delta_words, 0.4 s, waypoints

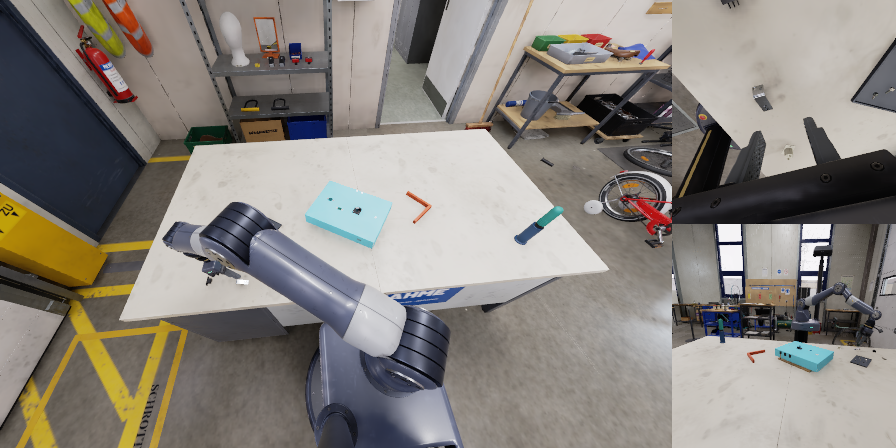R -341 724 335, 34 94 2, -8 0 100, 48. Base. Head -6 54. Camera 801, 0 81 59, 100 0 0

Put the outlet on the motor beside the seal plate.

R right 1 up 1 B499541500
